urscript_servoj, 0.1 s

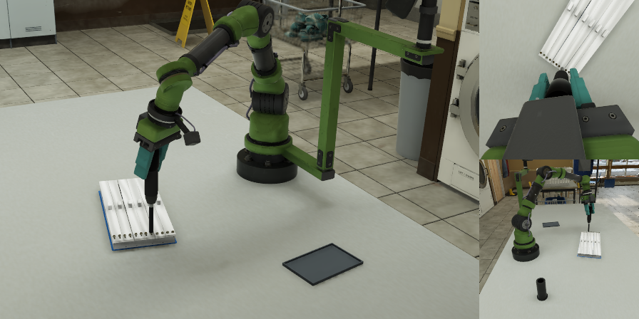R joints -45 33 -17 76 -34 85 69, 445 219 946, 17 -26 -95, -86 -50 -2, 36. Camera 950 1445 1538, -47 -79 -40, -87 50 3
servoj([-0.7851, 0.5769, -0.2951, 1.3269, -0.5905, 1.4790, 1.2041])
rq_move(156)

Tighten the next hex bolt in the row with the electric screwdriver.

servoj([-0.7792, 0.5853, -0.2932, 1.3284, -0.5869, 1.4880, 1.1923])
rq_move(255)
